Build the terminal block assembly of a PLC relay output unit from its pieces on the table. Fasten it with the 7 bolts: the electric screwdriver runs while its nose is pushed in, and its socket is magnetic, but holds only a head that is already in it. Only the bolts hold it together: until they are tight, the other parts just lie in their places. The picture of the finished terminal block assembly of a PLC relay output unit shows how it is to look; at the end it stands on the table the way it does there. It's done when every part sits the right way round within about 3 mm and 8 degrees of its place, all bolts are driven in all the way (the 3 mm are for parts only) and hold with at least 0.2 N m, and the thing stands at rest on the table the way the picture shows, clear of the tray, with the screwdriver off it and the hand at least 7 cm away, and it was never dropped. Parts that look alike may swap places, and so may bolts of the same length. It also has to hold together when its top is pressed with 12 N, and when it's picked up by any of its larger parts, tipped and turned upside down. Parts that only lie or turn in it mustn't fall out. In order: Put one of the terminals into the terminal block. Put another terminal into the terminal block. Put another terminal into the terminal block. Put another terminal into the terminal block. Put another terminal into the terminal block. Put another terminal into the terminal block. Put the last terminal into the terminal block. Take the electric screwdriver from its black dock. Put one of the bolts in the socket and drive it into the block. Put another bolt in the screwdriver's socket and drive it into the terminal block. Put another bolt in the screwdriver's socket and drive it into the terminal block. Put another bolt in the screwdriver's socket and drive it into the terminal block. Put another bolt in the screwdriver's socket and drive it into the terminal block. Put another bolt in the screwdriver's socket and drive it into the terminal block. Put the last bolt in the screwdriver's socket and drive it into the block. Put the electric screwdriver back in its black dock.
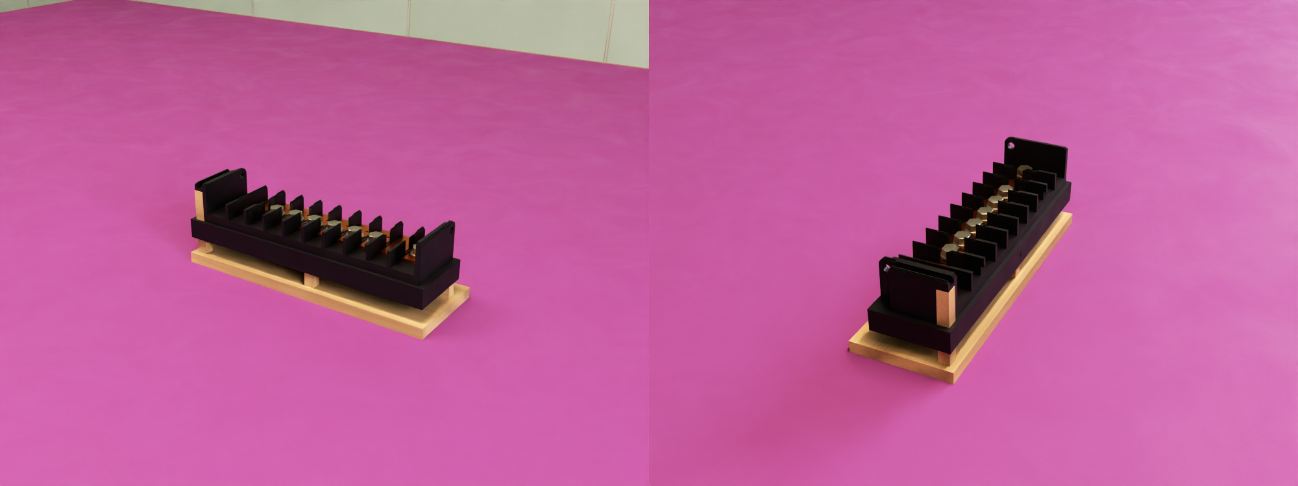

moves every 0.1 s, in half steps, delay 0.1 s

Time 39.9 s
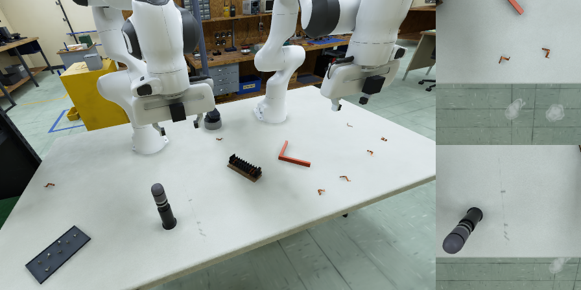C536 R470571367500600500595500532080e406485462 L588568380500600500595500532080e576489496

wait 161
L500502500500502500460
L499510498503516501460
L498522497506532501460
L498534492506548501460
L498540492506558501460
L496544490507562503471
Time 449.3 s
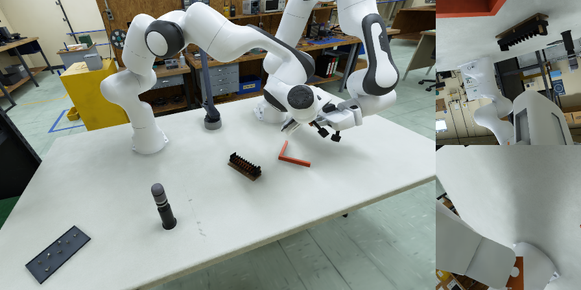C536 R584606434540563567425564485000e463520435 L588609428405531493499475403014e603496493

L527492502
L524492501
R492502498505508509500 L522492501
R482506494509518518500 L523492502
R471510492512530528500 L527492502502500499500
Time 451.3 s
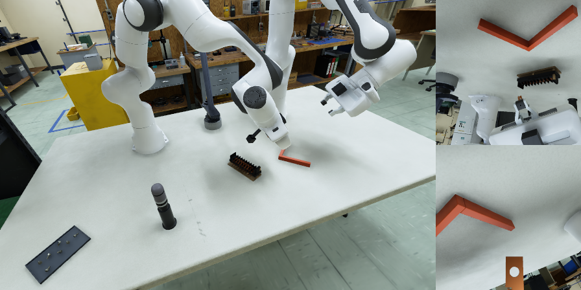C536 R550617426539577550473458587000e449503445 L599594432431572508504514401062e577486508

R457512491517550534500 L499484506512492474500
R459512490515550533500 L499484506510490475500
R459514490514550531500 L496484505510490475500
R460512492514550531500 L496484505510490475500
R459512490516552530500 L497482502508488474500
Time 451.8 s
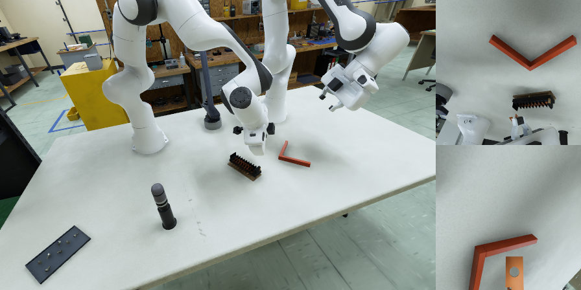C536 R537620423537582543535445576000e445500447 L598589433451586511519523405062e565486515

R457512491516552530500 L498484504508488474500
R456512490515552528500 L498484504508488474500
R459512490515552528500 L498484504506488475500
R459512490515554528500 L498484504506486475500
R457514491515554528500 L498484504506486475500
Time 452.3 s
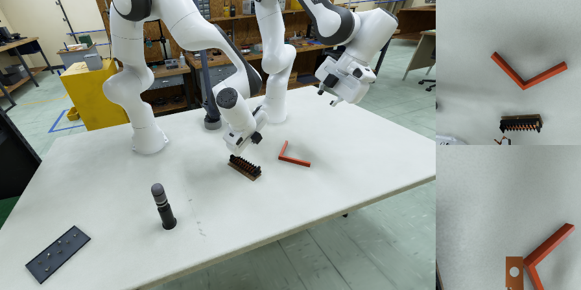C536 R527623421535586538575450543000e442497448 L598586434468594512534523409062e554488521

R456514490514554527500 L498482504504486476500
R459512490513554525500 L498482504503486475500
R459512490513556525500 L498484504503486475500
R457514491513556525500 L498484504501486476500
R457514491512556523500 L498484504500486477500
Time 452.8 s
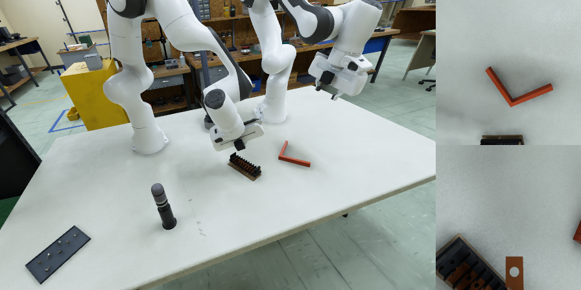C536 R514627418532590531595472485000e439495449 L597581435491599512553515416062e543491527

R460512492512556523500 L498484504500486477500
R459512490512556523500 L499486506501486478500
R459514490512556523500e496496509 L499488503500488481500
R461520491510554520500 L499490503499490484500
R464530492509548518500 L499492503499492487500
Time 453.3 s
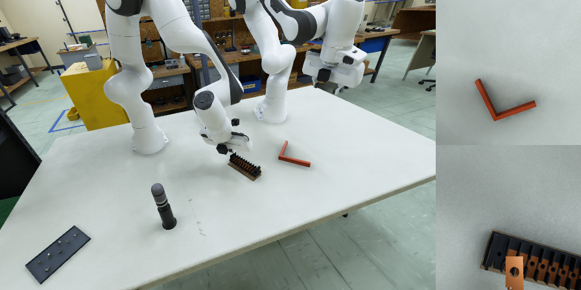C536 R504631416528593525577494436000e437494451 L597577436508599512565504424062e535496531

R476540496507530512500 L498494501499496491500
R490542499 L498496501501498494500
R498530501 L498498501501498497500e489506497
hold
hold
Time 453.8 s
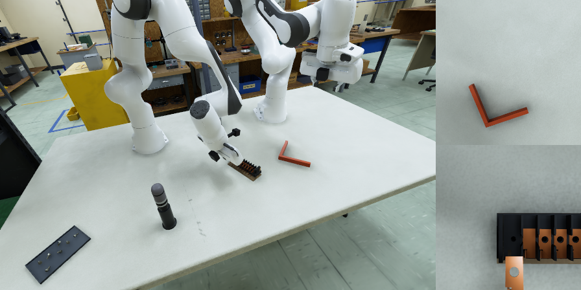C536 R500639415526593524567500426000e443498449 L597576437513598512567500426062e531498532

R500498500498500501500
hold
R500500500
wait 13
R500502500
R500506500
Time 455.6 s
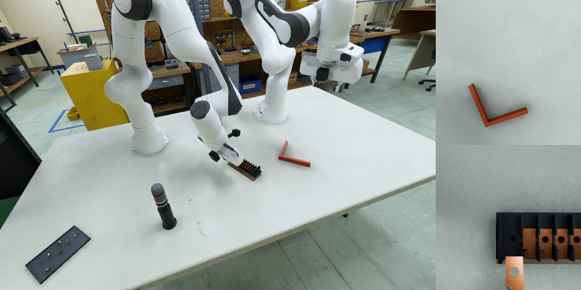C536 R500639415526594524567500426000e443498449 L597576437513598512567500426062e531498532

R501510502
R503510501498500501500
R500512500
R500512500
R500512500
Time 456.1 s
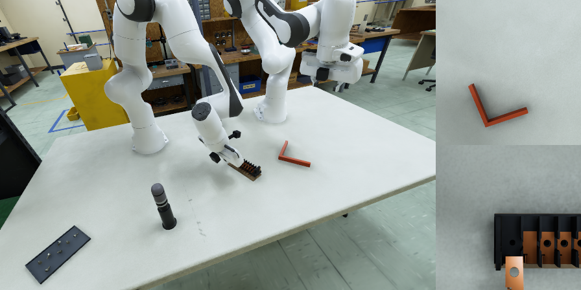C536 R500642415525594523567500426000e446500449 L597576437513598512567500426062e531498532

R503510501
R502512503
R502512503504502495500
R502510503512502488500
R504508502516500483500
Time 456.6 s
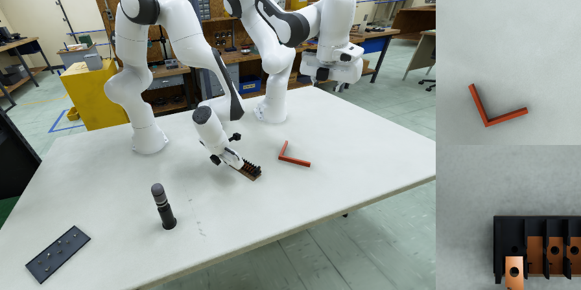C536 R501645416528593525567500426000e448501447 L597576437513598512567500426062e531498532

R505510504517500482500
R505510504517500482500
R504508502515500482500
R504504502512500485500
R502504503509500492500
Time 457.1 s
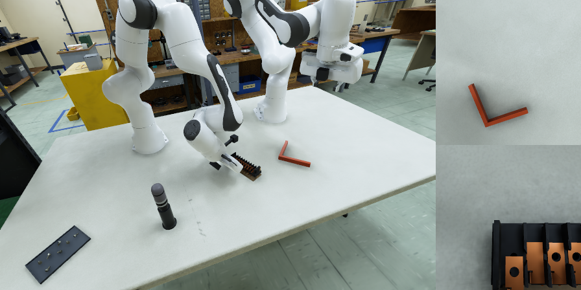C536 R502647417542583537567499426000e449504441 L597576437513598512567500426062e531498532

R502502503506500494500
hold
hold
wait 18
R501502502
R501502502500500500514
